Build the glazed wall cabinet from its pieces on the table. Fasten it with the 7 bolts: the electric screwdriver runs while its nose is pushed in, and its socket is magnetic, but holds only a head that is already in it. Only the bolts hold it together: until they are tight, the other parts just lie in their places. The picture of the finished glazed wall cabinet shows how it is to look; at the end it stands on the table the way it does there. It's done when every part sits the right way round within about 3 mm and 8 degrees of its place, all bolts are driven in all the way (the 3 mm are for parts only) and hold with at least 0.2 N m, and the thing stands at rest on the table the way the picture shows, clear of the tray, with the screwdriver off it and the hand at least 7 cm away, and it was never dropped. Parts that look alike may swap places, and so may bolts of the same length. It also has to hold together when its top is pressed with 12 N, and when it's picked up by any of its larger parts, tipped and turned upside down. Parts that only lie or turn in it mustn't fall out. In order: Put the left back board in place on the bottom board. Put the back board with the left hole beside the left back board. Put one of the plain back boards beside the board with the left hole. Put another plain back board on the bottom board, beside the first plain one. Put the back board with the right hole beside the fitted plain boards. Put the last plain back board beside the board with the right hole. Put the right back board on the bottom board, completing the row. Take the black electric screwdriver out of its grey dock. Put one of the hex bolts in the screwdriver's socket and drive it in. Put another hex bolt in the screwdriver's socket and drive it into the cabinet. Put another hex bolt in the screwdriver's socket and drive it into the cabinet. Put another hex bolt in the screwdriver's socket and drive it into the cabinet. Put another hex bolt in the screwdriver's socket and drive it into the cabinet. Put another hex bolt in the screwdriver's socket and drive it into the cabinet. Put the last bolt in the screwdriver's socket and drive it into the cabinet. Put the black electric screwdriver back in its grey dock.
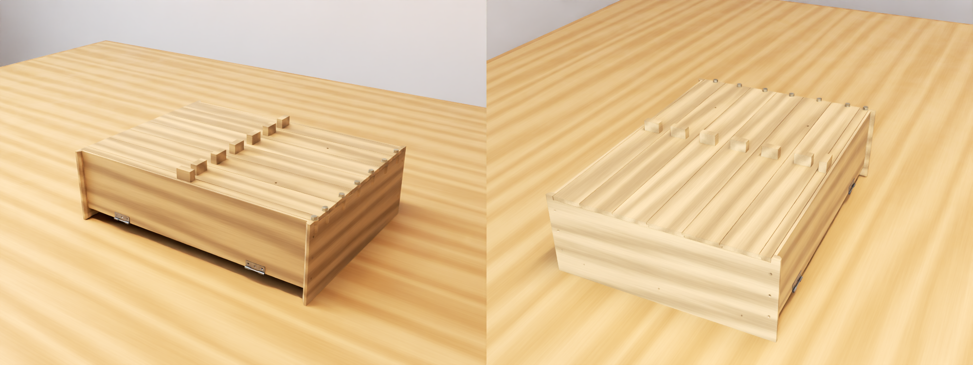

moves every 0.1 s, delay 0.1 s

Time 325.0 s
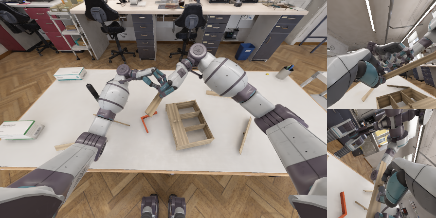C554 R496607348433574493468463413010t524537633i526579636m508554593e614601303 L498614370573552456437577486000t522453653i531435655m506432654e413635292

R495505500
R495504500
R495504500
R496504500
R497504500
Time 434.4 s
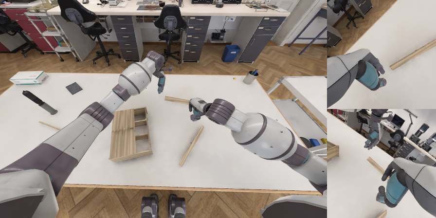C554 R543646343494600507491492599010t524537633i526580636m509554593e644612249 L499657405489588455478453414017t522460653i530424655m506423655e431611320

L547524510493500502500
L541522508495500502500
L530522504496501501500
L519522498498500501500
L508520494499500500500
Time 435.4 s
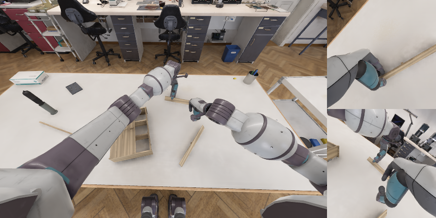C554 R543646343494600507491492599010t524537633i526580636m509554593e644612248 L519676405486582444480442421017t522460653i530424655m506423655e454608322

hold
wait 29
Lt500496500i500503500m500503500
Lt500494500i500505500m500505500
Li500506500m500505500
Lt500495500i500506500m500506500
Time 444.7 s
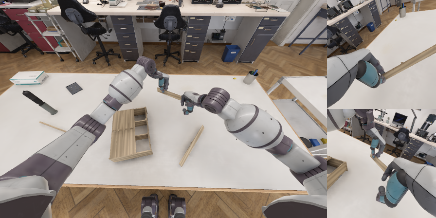C554 R526639353469595499490498599010t524537633i526580636m509554593e634619259 L499649400510598483436493423000t521452653i530433654m505432654e408623304

R460485525494498519500 L477487492511510487500
R459484525494498519500e472514524 L476486493511511487500
R459485525494499519500 L477487493511511487500
R461488525494499518500 L477488494511511487500
R462489524495499518500 L477488494511510487500
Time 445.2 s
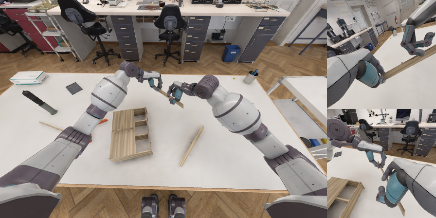C554 R504631365441580487486505599010t524537633i526580636m509554593e620626271 L488641396530596499425522438000t521452653i530433654m505432654e394627291

R462489522495499517500 L476487495511510487500
R464492518496499515500 L476488494511511487500
R469497513497500512500 L476489495511511487500
R476502507498500508500 L477489495511511487500
R482505503 L478489494511511487500m501505497
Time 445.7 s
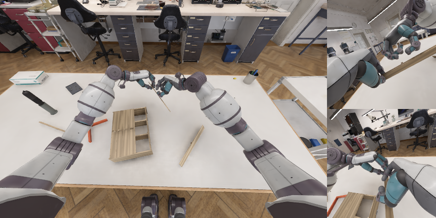C554 R487627373425563481483509598010t524537633i526580636m509554593e606632277 L478635394550586510423549459000t521452653i530433654m505432654e388631281

R488505500500501502500 L480489495511510488500
R492505499 L483492496509508490500
R496503498 L487495498507506492500
L490497499504505494500
R500500500 L495498499502503497500
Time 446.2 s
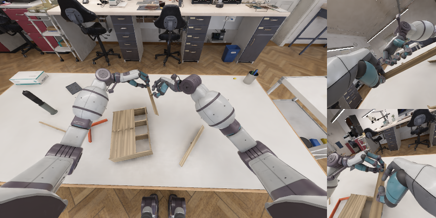C554 R483629373424562482483509598010t524537633i526580636m509554593e603634277 L470630392565575515429566478000t521452653i530433654m506432654e390634278

L498499500
hold
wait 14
Lt503484495
Lm500505498
hold
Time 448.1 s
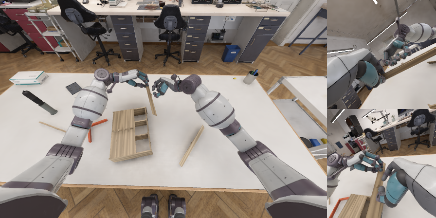C554 R483629373424562482483509598010t524537633i526580636m509554593e603634277 L469630392565574514429567479000t522452653i530433654m506432654e390634278

hold
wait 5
Lt503484494
hold
hold
hold
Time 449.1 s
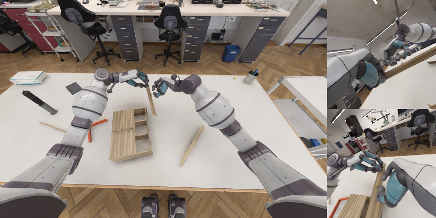C554 R483629373424562482483509598010t524537633i526580636m509554593e603634277 L469630392565574514429567479000t522452653i530433654m506431654e390634278

hold
R499501500
R498503499502500500500
R496504498
R496505498502500500500
R496504498502501500500
R496505498502501500500
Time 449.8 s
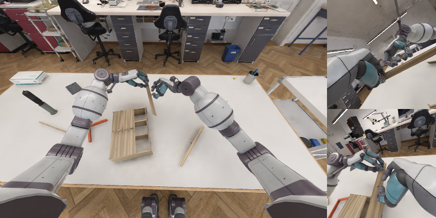C554 R482631372424563484484506598010t524537633i526580636m509554593e602636275 L469630392565574514429567479000t522452653i530433654m506431654e390634278

R495504498
R495504499
R495504500
R496504500
R496504499
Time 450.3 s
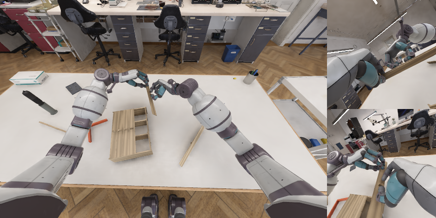C554 R479633372424563485484505599010t524537633i526580636m509554593e600637274 L469630392565574514429567479000t522452653i530433654m506431654e390634278

R496504499
R496504499
hold
R499501500
Rt500502500i500498500
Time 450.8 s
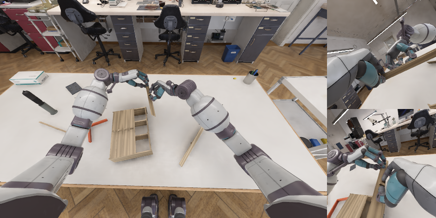C554 R478634371424563485484505599010t524537633i526580635m509554593e599638274 L469630392565574514429567479000t522452653i530433654m506431654e390634278

Rt500505500i501495500
hold
Ri501495500 Lm500506497
Rt499502500i500495500
Ri500495500
Rt500503500i500495500
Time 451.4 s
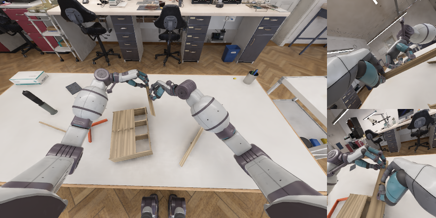C554 R478634372424563485484505599000t524542633i527572635m509554593e599638274 L469630392565574514429567479000t521452653i530433654m505431654e390634278

Rt500503500i500495500
Rt500499500i500495500
Rt500500499i500499499
Rt501503498i501498498m500500498 Li499510496
Rt501506498i501496497m500499496 L500500500
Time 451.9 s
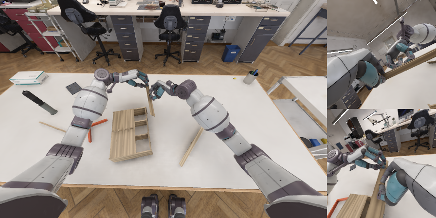C554 R478634372424563485484505599000t524543633i527568636m509554592e599638274 L469630392565574514429567479000t521452653i530433654m505431654e390634278

Rt501505498
Rt501505498m500500496
Ri501495497m500500496
Ri501495498m500500496
Rm500500496
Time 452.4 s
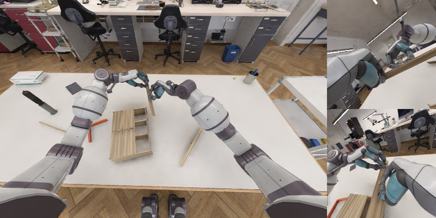C554 R478634372424563485484505599000t524544632i528568635m509554586e599638274 L469630392565574514429567479000t521452653i529433654m505431654e390634278

Rm500500496
Rm500500496
Rm500501497
Rm500501498
Rm500502498
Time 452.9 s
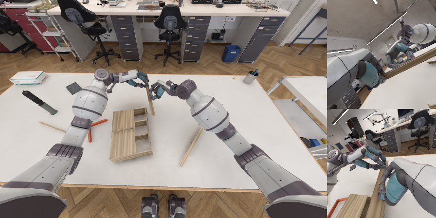C554 R478634372424563485484505599000t524544633i528568635m509555579e599638274 L469630392565574514429567479000t521452653i529433654m505431654e390634278

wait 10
R500500500
hold
hold
hold
Lt501492497i500505498m500503498
Lt500501500i500501500m500501500
Li500499500m500499500
hold
Lt501500500i500499500m500499500
Lt500501500i500499500m500498500
Lt500502500i500497500m500497500
Li500498500m500498500
hold
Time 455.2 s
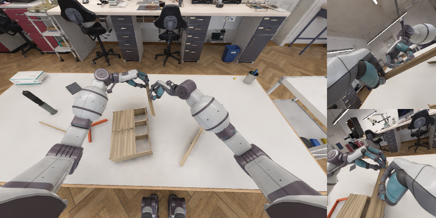C554 R478634372424563485484505599000t524544633i528568635m509556579e599638274 L469630392565574514429567479007t521456653i529430654m505428654e390634278

hold
L499499499t500502500i500497500m500497500
L496496499t500506500i500493500m500494500
Ri501495497 L492490498
L487485497t500504500
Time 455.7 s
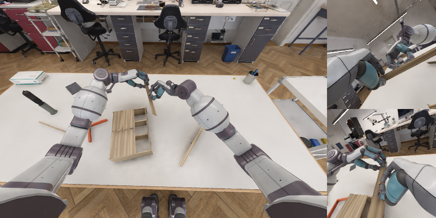C554 R478634371424563485484505599000t524544632i528568635m509556579e599638274 L468628392565574514429567478017t521461653i529423654m505422654e389633278

L483481496i501498500e485491498
L482480496m501500500
L484482496
L489488497
L494494499
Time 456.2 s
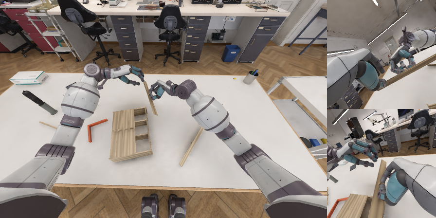C554 R478634372424563485484505599000t524545632i528568635m509556579e599638274 L460620390565574514429567479020t521462653i530422654m506421655e383630277

Rt501505499 L498497500
hold
hold
hold
hold
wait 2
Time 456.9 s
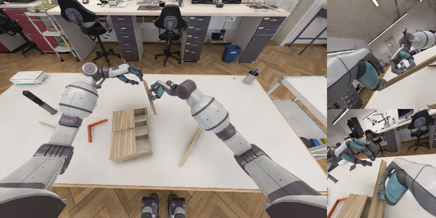C554 R478634372424563485484505599000t524545633i528568635m509556579e599638274 L460619390565574514429567479020t521462653i530422654m506421655e382629277

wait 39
R499500499501500500500 L498500500
R498501495501500498500 L492500501499498501500
R495503489502500494500 L484500501498495503500
R492505482503501490500 L474500500496492504500
R488507476504501487500 L466500499494489506500
R486508470504502483500e492502503 L457501499493486507500
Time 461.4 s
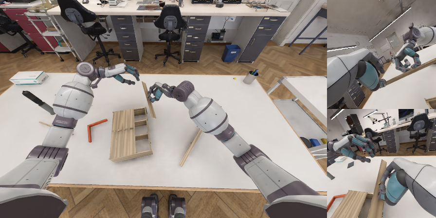C554 R475637365431572488486503599000t524545633i528568635m509556579e598639273 L450619390560579516428561468020t521462653i530422654m506421655e375627273

R485508468505502481500 L453501500492485509500
R485510467505502480500 L451501500492484509500
R485511466505502480500 L451501500492484509500
R485511467505502479500 L451501499492484509500
R484510466505501479500e475502514 L451500500492484509500
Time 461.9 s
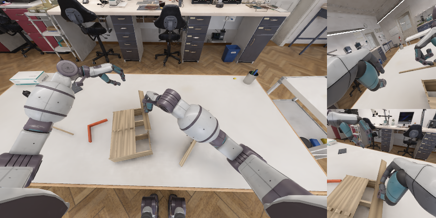C554 R469643349458591497490498599000t524545633i528568635m509556579e590641276 L425620391542589518432544441020t521462653i530422654m506421655e360617264

R484510467505501479500 L449501500492484510500
R485511467505502480500 L449502501492484510500
R485512468504502481500 L449501500492484509500
R487513471504502482500e470501511 L450501499492483509500
R489516476503501485500 L450500499492483510500
